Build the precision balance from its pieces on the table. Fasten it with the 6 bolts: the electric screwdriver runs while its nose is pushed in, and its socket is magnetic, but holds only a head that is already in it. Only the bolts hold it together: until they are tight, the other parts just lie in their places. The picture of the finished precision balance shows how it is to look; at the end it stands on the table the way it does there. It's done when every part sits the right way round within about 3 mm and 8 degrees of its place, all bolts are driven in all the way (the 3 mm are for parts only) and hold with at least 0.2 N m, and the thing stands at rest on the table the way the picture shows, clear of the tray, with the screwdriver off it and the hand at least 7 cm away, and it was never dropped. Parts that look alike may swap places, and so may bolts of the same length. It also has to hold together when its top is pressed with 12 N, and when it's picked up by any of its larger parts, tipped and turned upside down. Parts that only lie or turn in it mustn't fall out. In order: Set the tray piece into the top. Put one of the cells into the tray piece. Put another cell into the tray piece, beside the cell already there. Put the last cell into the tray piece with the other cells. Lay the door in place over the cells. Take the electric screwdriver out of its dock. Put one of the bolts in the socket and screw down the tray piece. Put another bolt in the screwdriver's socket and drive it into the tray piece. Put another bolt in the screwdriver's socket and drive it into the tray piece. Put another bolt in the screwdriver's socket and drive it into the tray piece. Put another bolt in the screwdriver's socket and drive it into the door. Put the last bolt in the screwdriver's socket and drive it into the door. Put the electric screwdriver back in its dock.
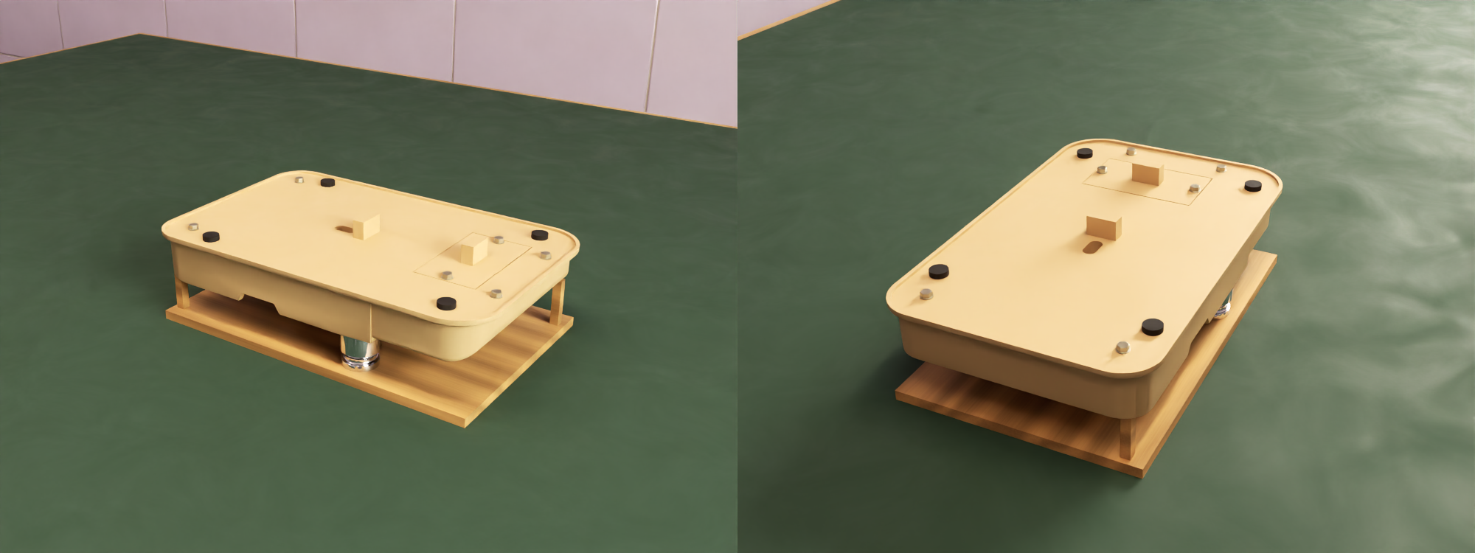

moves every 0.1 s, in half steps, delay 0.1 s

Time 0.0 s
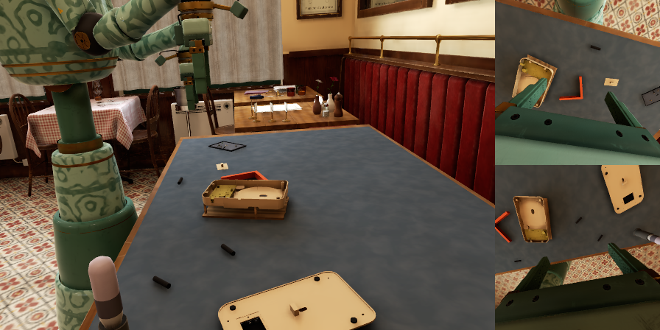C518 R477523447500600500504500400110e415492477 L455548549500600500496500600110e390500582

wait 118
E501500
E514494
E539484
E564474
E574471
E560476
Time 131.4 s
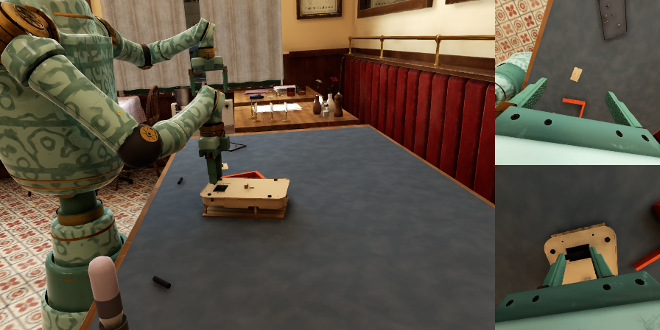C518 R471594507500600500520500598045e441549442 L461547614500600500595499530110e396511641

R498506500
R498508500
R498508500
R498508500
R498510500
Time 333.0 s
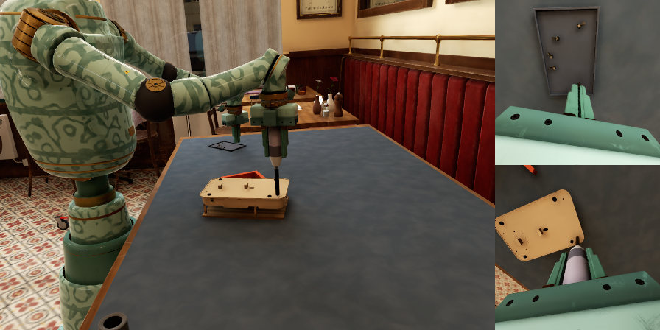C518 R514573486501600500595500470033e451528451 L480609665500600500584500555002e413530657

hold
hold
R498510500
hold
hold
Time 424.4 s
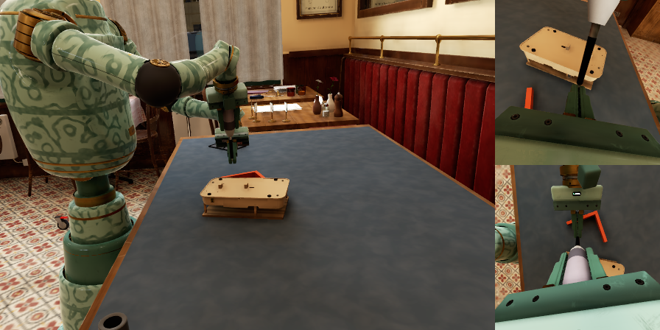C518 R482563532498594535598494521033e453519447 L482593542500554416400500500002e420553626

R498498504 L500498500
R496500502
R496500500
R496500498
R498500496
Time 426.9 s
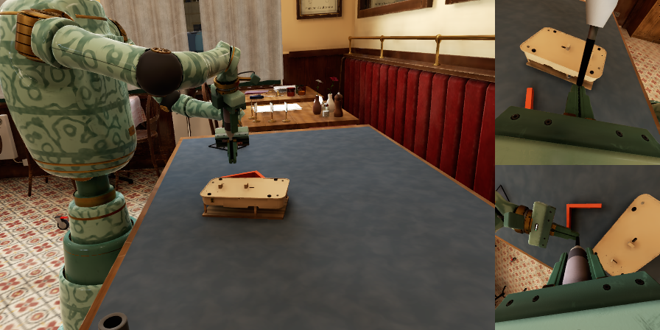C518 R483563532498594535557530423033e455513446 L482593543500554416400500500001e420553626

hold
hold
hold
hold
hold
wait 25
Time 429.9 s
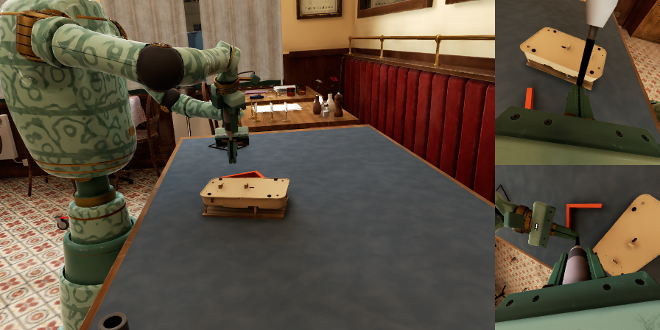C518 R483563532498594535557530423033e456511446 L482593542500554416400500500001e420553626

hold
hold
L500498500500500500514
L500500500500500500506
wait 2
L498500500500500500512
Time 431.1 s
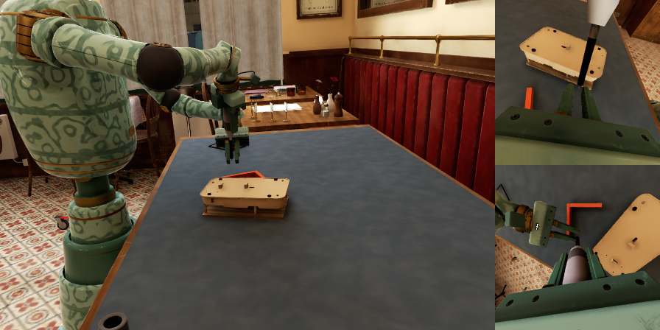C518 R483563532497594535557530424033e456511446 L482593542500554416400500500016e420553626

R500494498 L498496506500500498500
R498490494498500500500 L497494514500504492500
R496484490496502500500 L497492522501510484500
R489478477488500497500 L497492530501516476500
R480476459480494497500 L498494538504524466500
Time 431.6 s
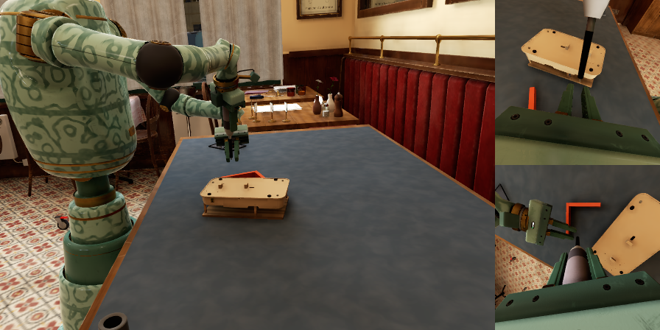C518 R483561531498594534556529423033e456509445 L481592545501554416400506503016e419552628

R469478444472486497500 L498494544504532456500
R459482434468476495500 L496496546506536448500
R453492428470464493500 L494498552509540444500
R453504428476452493500 L489500554513542445500
R457516436482448495500 L489502554515544447500
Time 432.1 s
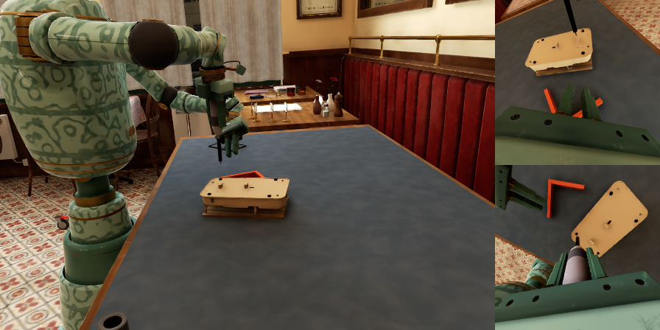C518 R474557516500599511571508430033e455499440 L481591558500559419417545533016e416551634

R464522448488448497500 L491504558515546447500
R472522461494454500500 L491506564517548447500
R479520475498464500500 L489508570518548451500e481492523
R487514485500476500500 L489508574518550453500
L491508574520550455500
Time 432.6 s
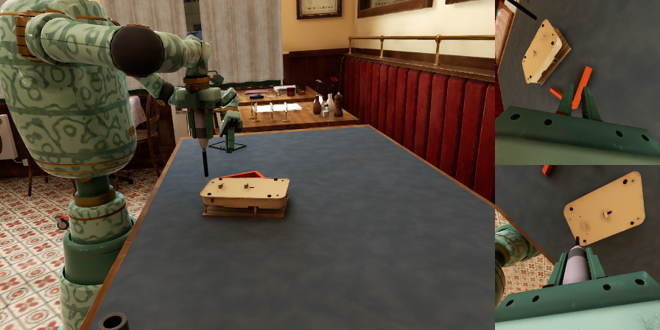C518 R465563503500600502594500466033e449503432 L478592574499571429470567567016e412548642

L490508576520552455500
L488508576522554457500
L488508576522556461500
L488508578524558463500
L488510578524558467500
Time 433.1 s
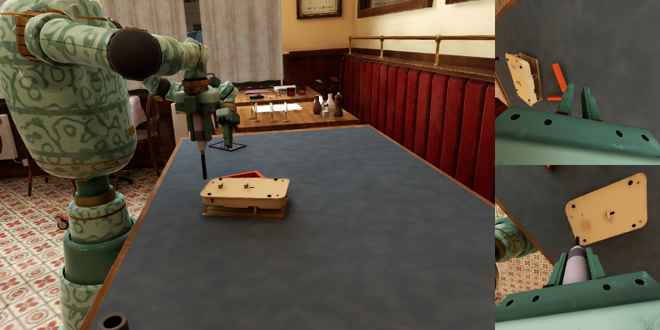C518 R465564503500600502595500470033e449503431 L475594595499583445534552578016e407544649

L490512580523560469500
L488510582523562471500
L486510581523564473500
L486510579521564477500
L486510579521564479500e481492513
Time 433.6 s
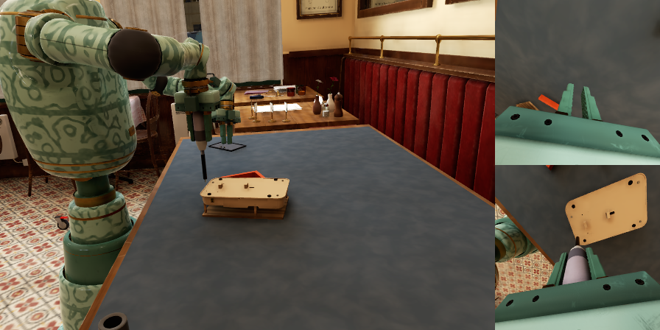C518 R465564503500600502595501470033e449503431 L472597617499593464584520551016e403539655

L489510574521566481500
L491512572521568483500
L495514568519566485500
L495516566517568487500
L495514564516570491500
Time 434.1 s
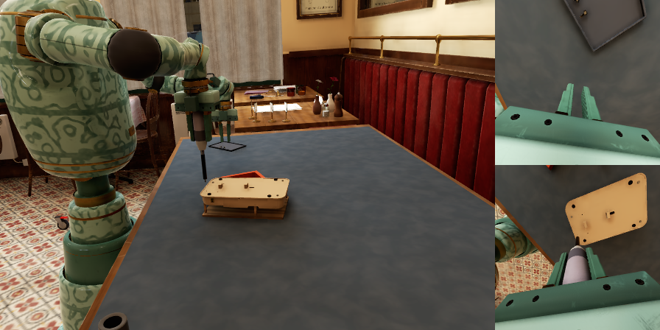C518 R465564503500600502595500470033e449503431 L470601637499599483600500493016e399537658

L497514562516570493500
L497514560512570493500
L493516558510568494500
L492520552508562496500
L494522544508554496500
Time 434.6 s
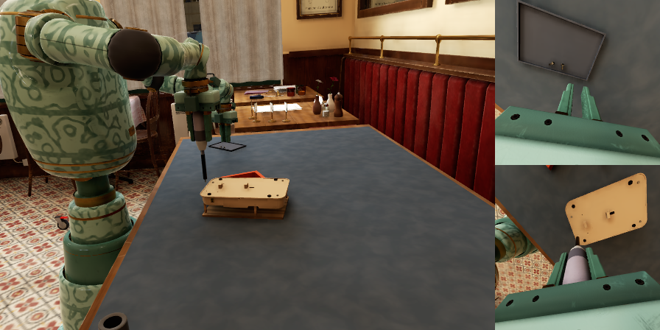C518 R465564503500600502595500470033e449503431 L469605654499600496575498433016e398536660

L494520536506542498500
L495518532504530498500
L495512522502518498500
hold
L498500502
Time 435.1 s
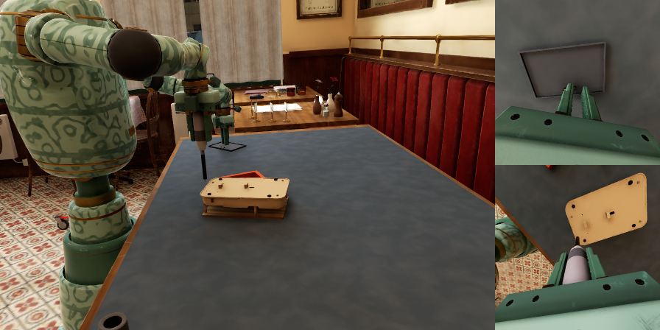C518 R465564503500600502595500470033e449503431 L467610663500600500547500412016e397536659

hold
hold
hold
hold
hold
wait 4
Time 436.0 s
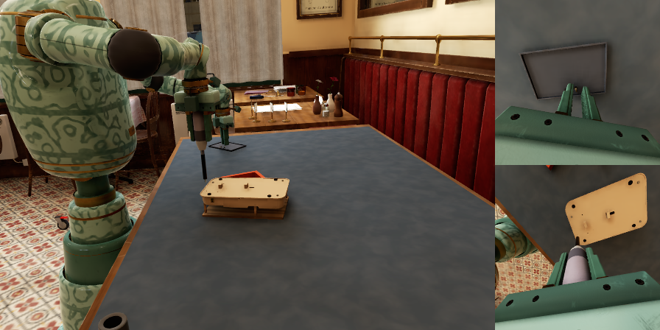C518 R465564503500600502595500470033e449503431 L467610663501600500546500411016e397536660

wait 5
L500500500500500500495
L500502500
L500506500
L500508500
L500508500500502500500
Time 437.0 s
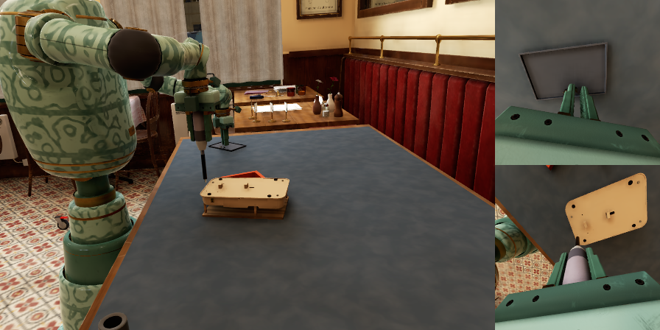C518 R465564503500600502595500470033e449503431 L467611664500600500546500411011e398536659

L500508500
L498508500
L498508500
L498506500
L498504500
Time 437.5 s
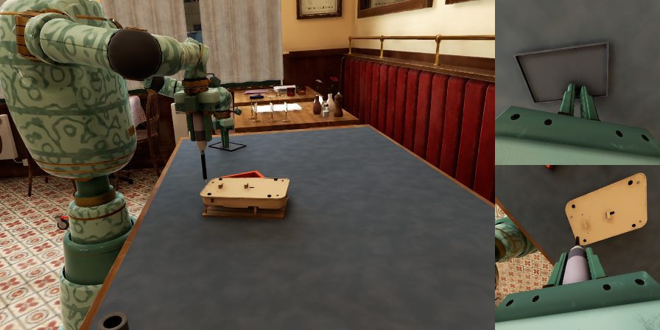C518 R465564503500600502595500470033e449503431 L467614663500600500546500411011e398538658

L498504500
L500504500
hold
L500500500
hold
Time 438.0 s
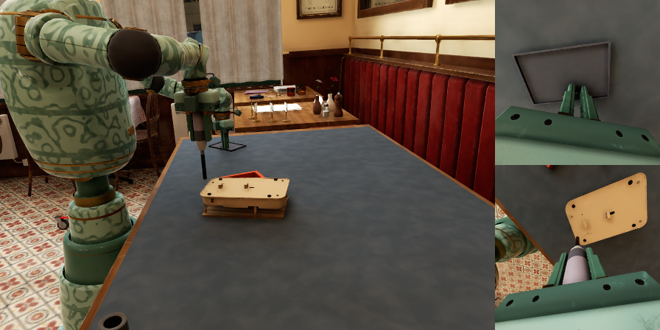C518 R465564503500600502595500470033e449503431 L467615664500600500546500411011e398538658

hold
hold
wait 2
L500500500500500500496
hold
L498500500500500500497
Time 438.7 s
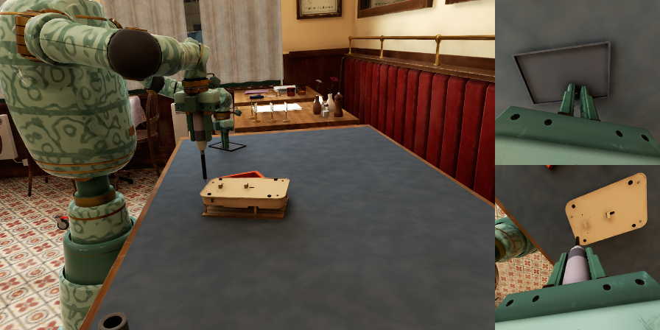C518 R465564503500600502595500470033e449503431 L467615664500600500546500411006e398538658

hold
hold
hold
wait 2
L500498500
L502498500
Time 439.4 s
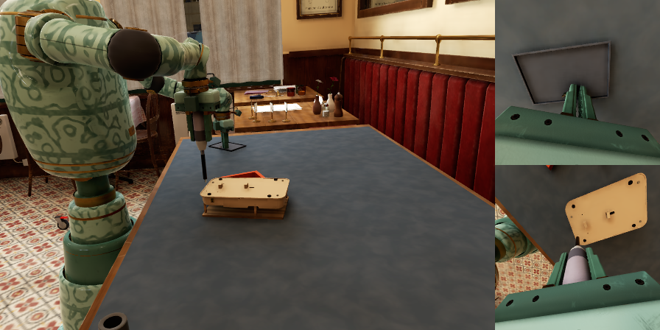C518 R465564503500600502595500470033e449503431 L467615663500600500546500411006e398538658

L506498500
L510498500
L514498501
L516498503
L516498503
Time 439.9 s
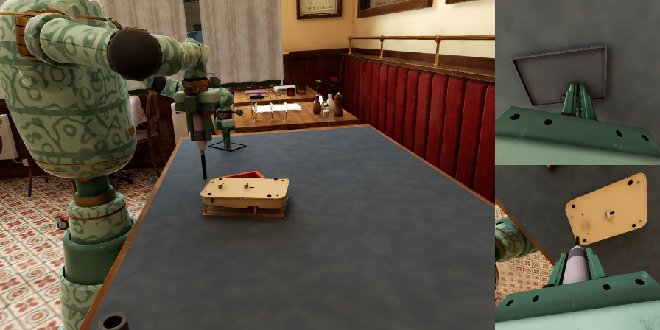C518 R465564503500600502595500470033e449503431 L469614664500600500546500411006e400538657

L514500503
L508502500
L504500500500500500505
L502500502
hold
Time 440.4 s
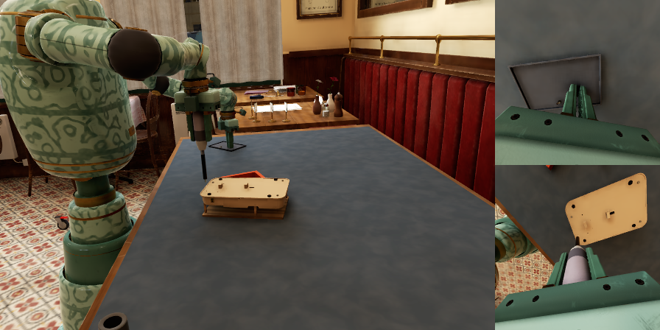C518 R465564503500600502595500470033e449503431 L472615664500600500546500411011e404539655

hold
L498498500
L496498498
L492496498
L486496495
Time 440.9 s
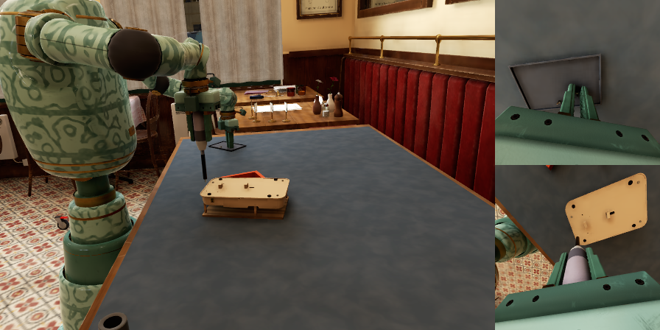C518 R465564503500600502595501470033e449503431 L472614664500600500546500411011e404539655

L484498493
L484500493
L486500495
L492498498
hold
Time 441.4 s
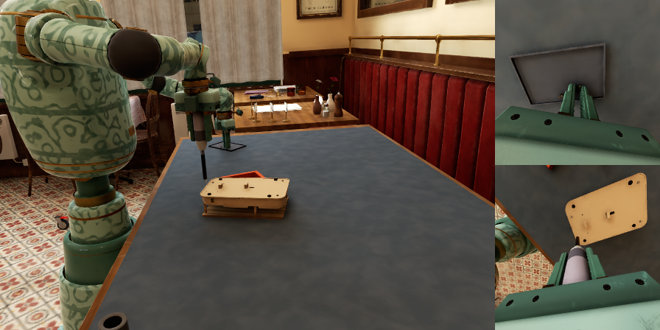C518 R465564503500600502595501470033e449503431 L469614663500600500546500411011e400538657

hold
hold
hold
hold
hold
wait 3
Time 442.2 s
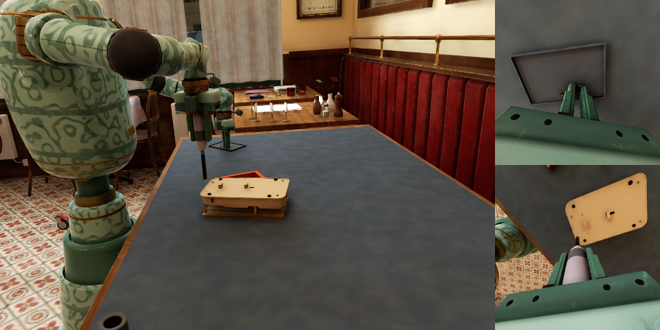C518 R465564503500600502595500470033e449503431 L468614663500600500546500411011e399538657

hold
hold
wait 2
L498498498500498500503
L500496498500488500500
L500494498500478500495
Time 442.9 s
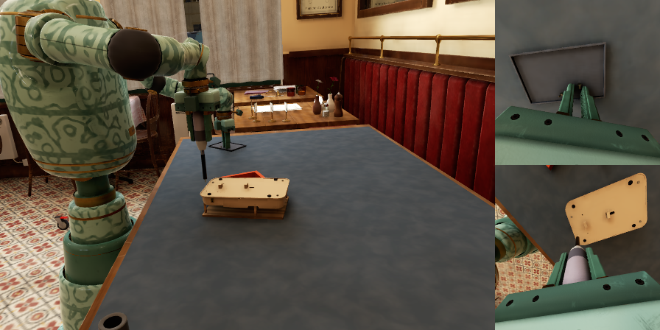C518 R465564503500600502595500470033e449503431 L468614662500600500547500412014e399538657

L502492496500470500500
L500494496500468500500
L500496496500478500500
L500502498500488500500
L500506498500494500500
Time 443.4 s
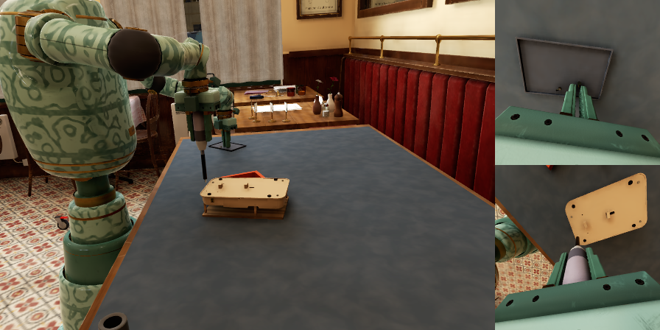C518 R465564503500600502595500470033e449503431 L469613662500600500566500425008e399538658

L500508500
L500506500
L500504498
L498504500
L500498500
hold
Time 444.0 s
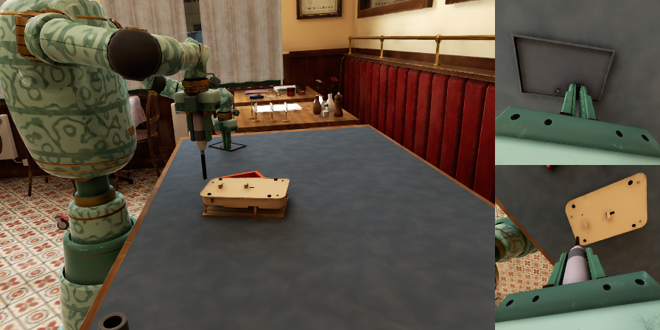C518 R465563503500600502595500470033e449503431 L469615661500600500568500426008e400539657

hold
L498500500
hold
hold
hold
hold
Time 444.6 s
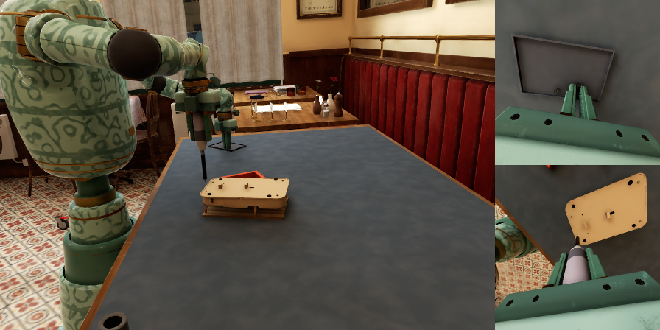C518 R465564503500600502595500470033e449503431 L469615661500600500568500426008e400539657

hold
hold
hold
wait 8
R500500500 L498498500500500500503
R500508502 L498498500500500500503
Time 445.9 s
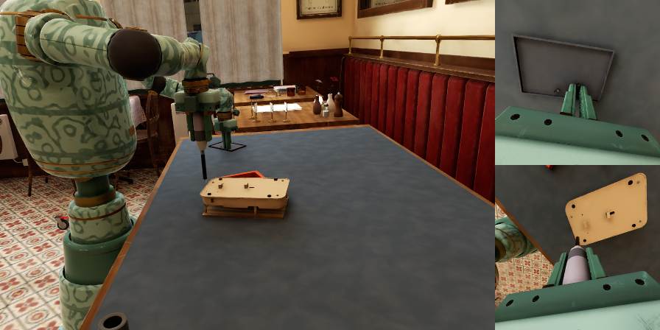C518 R465564503500600502595500470033e449503431 L469615661500600500568500426008e400539657

R498514502 L500500500500500500489
R498518502 L500500500
R500518500
R500514500
R500510500
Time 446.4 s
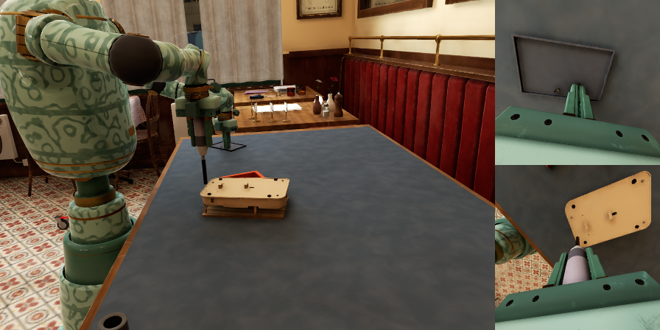C518 R465567503500600502595501470033e449506432 L469615661500600500568500426002e400539657

R500506498
R500504498
L498496500
R498498500 L498492500
L500484500
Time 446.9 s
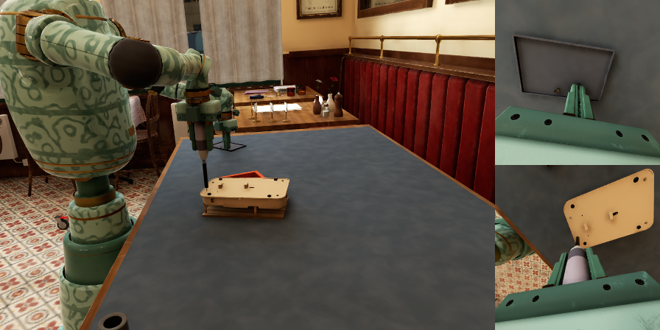C518 R465570503500600502595500470033e448507432 L469614661500600500568500426002e400539657

L500480500
L500476500
L498480498
hold
L498496500
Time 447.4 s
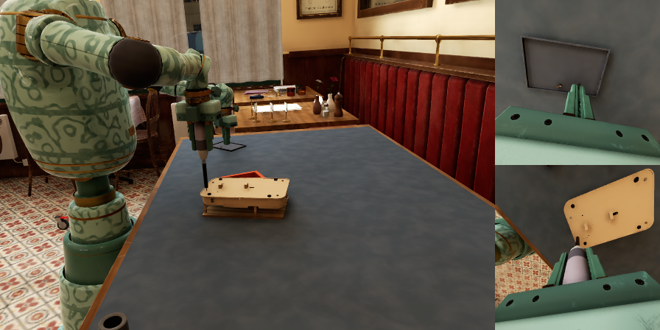C518 R465570503500600502595500470033e448507432 L469609661500600500568500426002e399536659

L500498500
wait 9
R500498500
R500500500
hold
R498500500
R496500500
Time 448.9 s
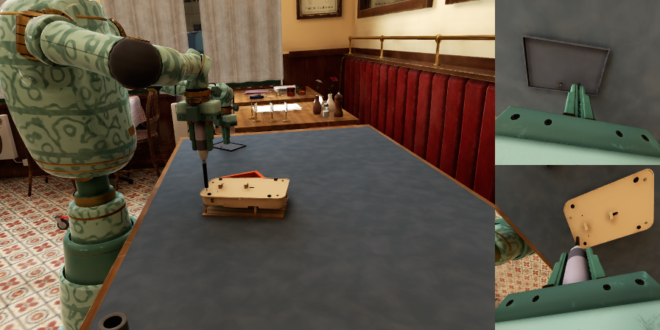C518 R465570503500600502595500470033e448508432 L469609661500600500568500426002e399536659

hold
R498500498
R500500496
hold
R502500500
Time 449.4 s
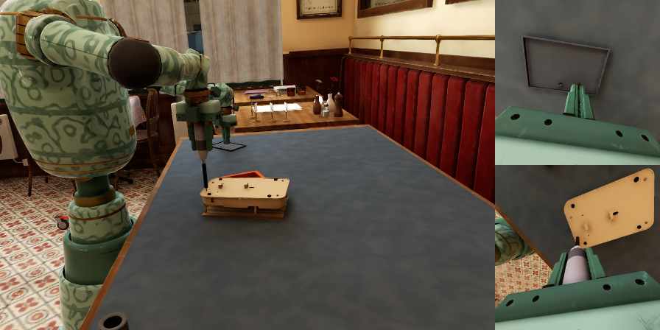C518 R465570503500600502595500470033e448508431 L469609661500600500568500426002e399536659

hold
R502496504
R500498504
R496500502
hold
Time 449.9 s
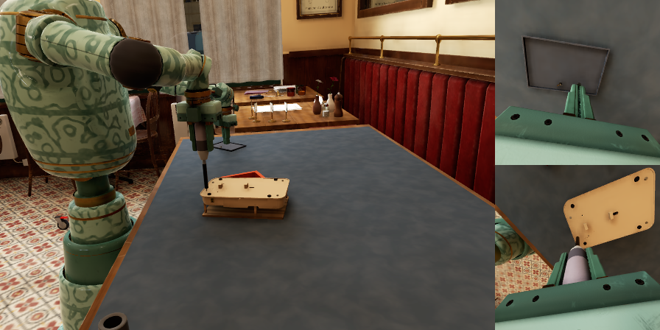C518 R465571503500600501595501470033e448508432 L469609661500600500568500426002e399536659

hold
R500498500
R500500498
hold
hold
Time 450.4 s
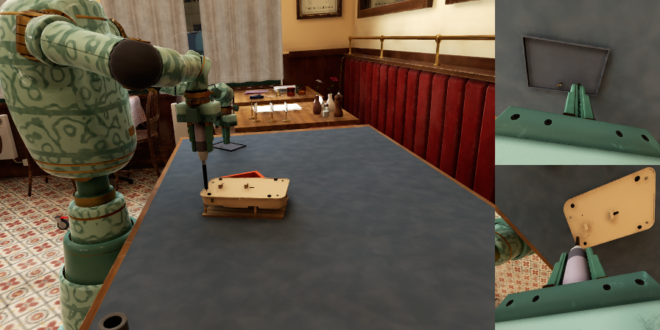C518 R465571503500600501595500470033e448508432 L469609661500600500568500426002e399536659

hold
Re508476502
hold
R500500502
R500506502
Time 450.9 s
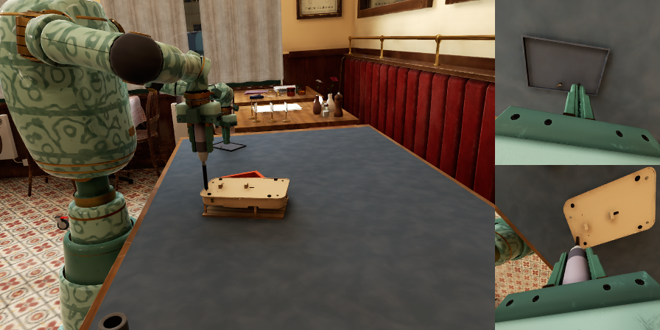C518 R465571503500600502595501470033e449505432 L469609661500600500568500426002e399536659

R500508500
R500510500
hold
hold
hold
